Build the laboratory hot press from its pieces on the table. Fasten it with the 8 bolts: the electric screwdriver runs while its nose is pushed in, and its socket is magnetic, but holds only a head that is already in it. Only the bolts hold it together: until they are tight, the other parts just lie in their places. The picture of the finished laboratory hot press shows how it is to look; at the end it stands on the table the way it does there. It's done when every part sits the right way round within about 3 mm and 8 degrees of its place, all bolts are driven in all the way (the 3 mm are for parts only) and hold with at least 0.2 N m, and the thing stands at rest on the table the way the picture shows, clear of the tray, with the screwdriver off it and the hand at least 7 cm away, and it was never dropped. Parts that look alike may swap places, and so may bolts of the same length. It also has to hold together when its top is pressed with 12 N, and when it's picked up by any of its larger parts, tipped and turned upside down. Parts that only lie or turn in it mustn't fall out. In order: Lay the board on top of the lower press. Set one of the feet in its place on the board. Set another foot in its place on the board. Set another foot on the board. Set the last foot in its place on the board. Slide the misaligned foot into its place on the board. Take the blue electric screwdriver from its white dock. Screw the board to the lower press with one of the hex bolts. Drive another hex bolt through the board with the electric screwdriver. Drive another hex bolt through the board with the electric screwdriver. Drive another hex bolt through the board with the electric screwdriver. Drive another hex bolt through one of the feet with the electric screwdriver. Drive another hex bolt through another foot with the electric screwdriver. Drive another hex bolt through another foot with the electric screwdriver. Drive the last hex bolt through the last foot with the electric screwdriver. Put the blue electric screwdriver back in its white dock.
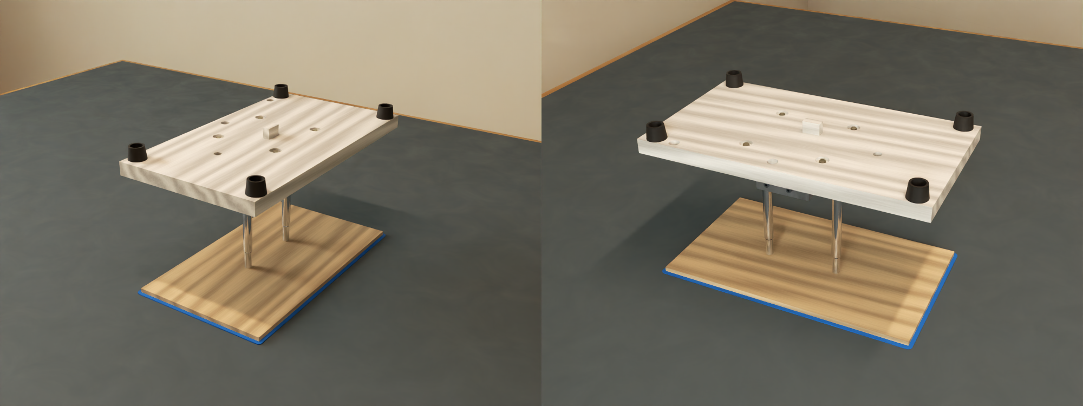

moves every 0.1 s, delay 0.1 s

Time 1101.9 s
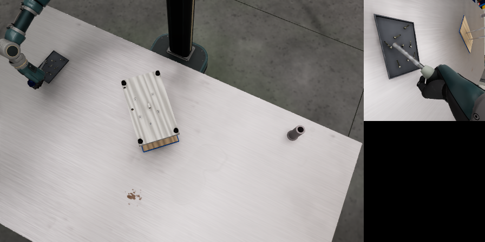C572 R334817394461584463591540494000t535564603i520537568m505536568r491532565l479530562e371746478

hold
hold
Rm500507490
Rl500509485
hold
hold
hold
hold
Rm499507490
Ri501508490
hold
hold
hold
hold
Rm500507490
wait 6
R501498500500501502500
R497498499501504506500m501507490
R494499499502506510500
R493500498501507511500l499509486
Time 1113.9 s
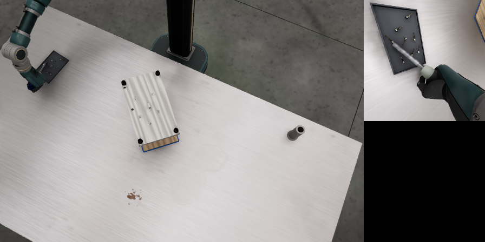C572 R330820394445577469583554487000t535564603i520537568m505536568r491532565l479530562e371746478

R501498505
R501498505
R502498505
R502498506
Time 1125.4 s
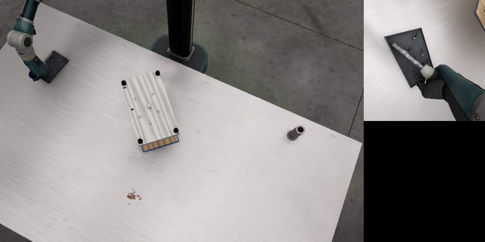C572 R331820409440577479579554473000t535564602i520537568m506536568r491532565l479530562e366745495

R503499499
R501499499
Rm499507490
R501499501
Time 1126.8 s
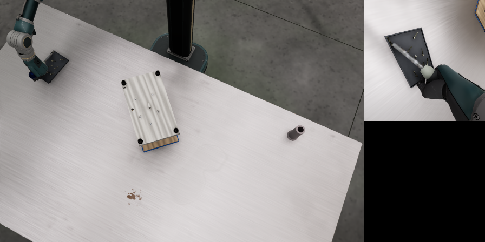C572 R330820409440577479580554473000t535564602i520537568m505536568r491532565l479530562e367745495

hold
Rr499508486
hold
hold
Ri500507490
hold
Rm501507489
hold
hold
hold
hold
hold
Rm500507490
Ri501507490
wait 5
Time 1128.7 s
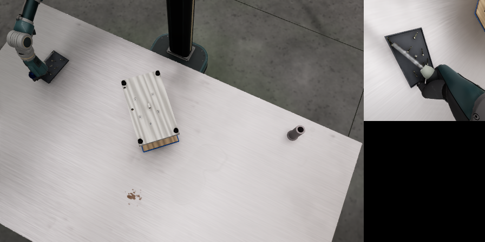C572 R330820409440577479580554473000t535564602i520537568m505536568r491532565l478530562e367745495

Rm499507490
hold
Rl499508485
hold
hold
hold
hold
Rm500507489
hold
Rl500509486
hold
hold
hold
Rm501507490
hold
hold
hold
hold
hold
hold
hold
Rm500507489
hold
hold
hold
Rm499507490
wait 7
Rm500507489
hold
hold
Rm501507490
Ri502507489
hold
hold
hold
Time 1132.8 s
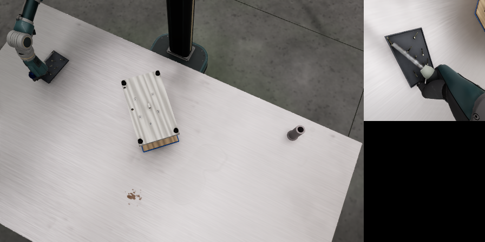C572 R330820409440577479580554473000t535564602i520537568m506536568r491532565l479530562e367745495

Ri501507490
hold
Rm500507490
hold
Ri500507490
Rm499507490
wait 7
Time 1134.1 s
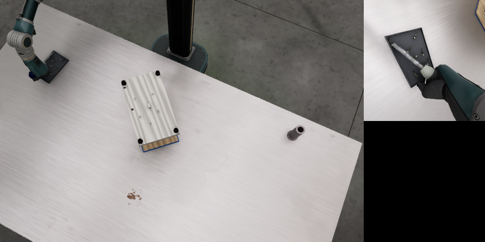C572 R330820409440577479580554473000t535564603i520537568m505536568r491532565l479530562e367745495

hold
Rm500507490
hold
Ri501507490
hold
Rm501507490
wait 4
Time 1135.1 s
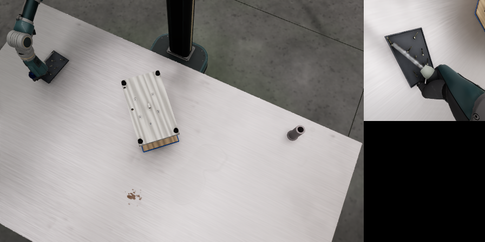C572 R330820409440577479580554473000t535564603i520537568m506536568r491532565l479530562e367745495

hold
hold
Rm500507490
hold
hold
hold
hold
Rm499507490
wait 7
Rm500507490
Ri501508491
hold
hold
Rm501507489
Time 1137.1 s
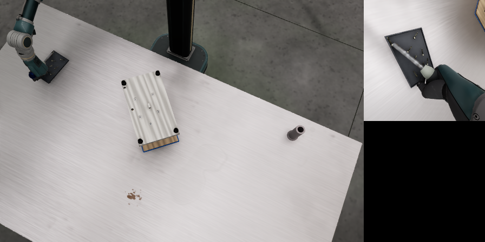C572 R330820409440577479580554473000t535564602i520538568m505536568r491532565l479530562e367745495

hold
R502497502l500509486
R501493502501502500500
R499489505504506500500i501507490
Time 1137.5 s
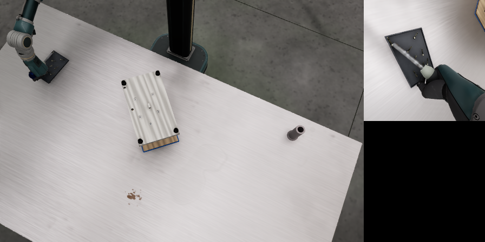C572 R330820409440577480580554473000t535564602i520538568m506536568r491532565l479530562e366744495

R495489511508513499500e499491491
R491491518513521499500
R489491524516527500500m500507490
R489492528518531502500
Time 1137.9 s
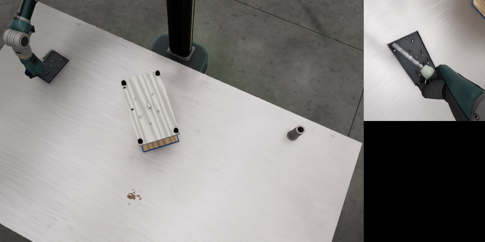C572 R327816415439579504573558464000t535564602i520537568m506536568r491532565l479530562e366741491

R490493530518534504500
R492494529517535506500
R494494528517534508500m499507490
R496495528517534510500
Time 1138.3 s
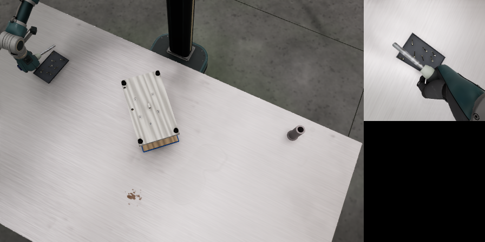C572 R323814429448569551547573450000t535564602i520537568m506536568r491532564l479530562e368740484

R498496527516534513500
R500496525515533514500
R502497522514531515500
R503498518512528516500
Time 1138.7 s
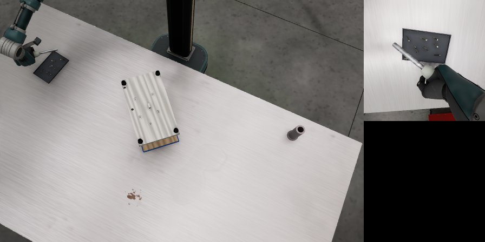C572 R323811441471546584509589455000t535564602i520538568m505536568r491532564l479530562e371742476

R504499515511524515500
R504498512509519513500
R504498509506513510500
R503497506504509506500m500507489
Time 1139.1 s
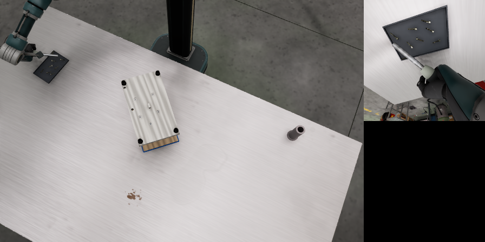C572 R324811447493528596478593471000t535564602i520538568m505536568r491532564l479530561e375744470

R503498504501504503500
R503498501500501501500
hold
R502498501499500500500m501507489
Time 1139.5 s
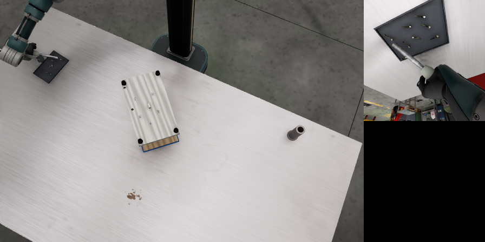C572 R325810448497525597473593475000t535564602i520538568m505536568r491532564l479530561e375744468

Rl500509488
hold
Rl499509488
Rl500509488
Rl499509488
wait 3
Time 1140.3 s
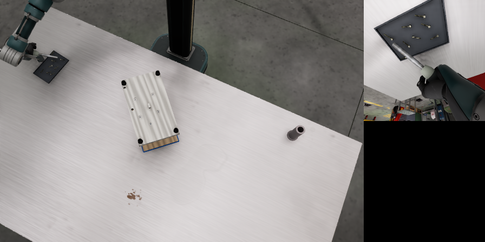C572 R325810448497526597473593474000t535564602i520538568m505536568r491532564l479530562e375744469

Rm500507489
hold
Rl500510488
hold
hold
hold
hold
Rm499506489
hold
hold
Ri501507489l499509489
hold
hold
Rm500506489
hold
Rr499508487
Rm501506489l500509488
hold
hold
hold
hold
hold
hold
hold
hold
hold
hold
hold
hold
hold
Rm500506489
hold
Rr500508486
hold
hold
hold
hold
hold
hold
hold
hold
Rr499508486
hold
hold
hold
hold
hold
hold
Rl499509487
Rm499506489
hold
hold
hold
hold
Rm500507489
hold
Rl500509488
Rm501506489
hold
hold
hold
hold
hold
hold
hold
hold
hold
hold
hold
hold
Rm500507489
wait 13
Rl500510489
hold
hold
Rm499506489
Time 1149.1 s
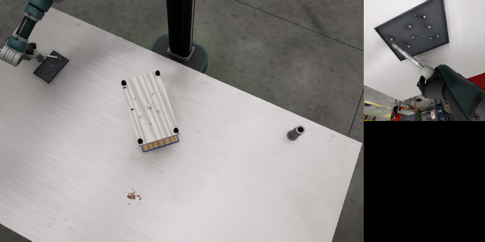C572 R325810448497526597473593474000t535564602i520538568m506537568r491532564l479531562e375744469

R502500501
R504502500499500501500r500508486
R505504500499500502500l500509488
R504505501
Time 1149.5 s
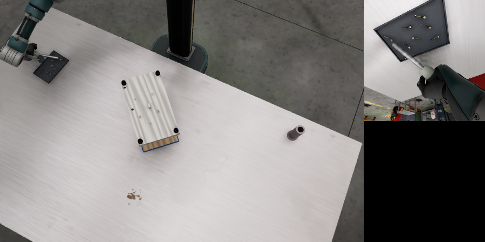C572 R325812448497526596471592474000t535564602i520538568m505537568r491532564l479531562e375745469

R503506501m500506489
R503505500
R503503501m501506489l499509488
R504500501
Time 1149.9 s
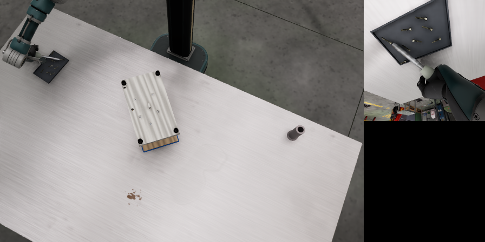C572 R326814448497526596471592474000t535564602i520538568m505537568r491532564l479531562e376746468

R504500501r499508488
R505500501e498498501
R506499501
R505498502
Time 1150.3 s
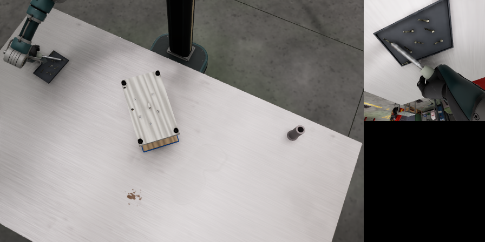C572 R327814448497527596472592473000t535564602i520538568m506537568r491532564l478531562e375745470

R506499501r499509488
R507499501
R507499501
R506499501r499509489
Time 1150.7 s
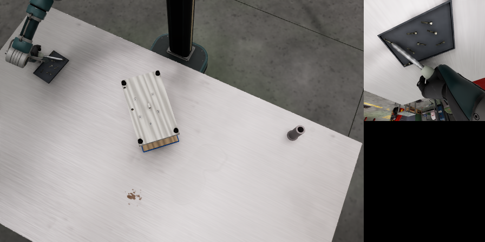C572 R329814448497527596472592474000t535564602i520538568m506537568r491532564l478531562e374745472

R506499500
R506499499
hold
hold
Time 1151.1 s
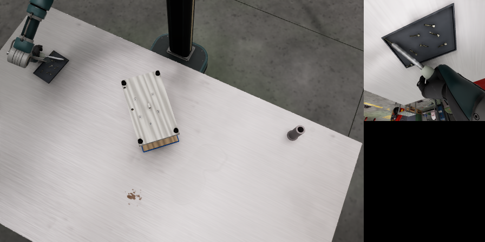C572 R330814448497527596472592474000t535564602i520538568m506537568r491532564l478531562e373745473

hold
hold
hold
Ri501506488
hold
Rl500509488
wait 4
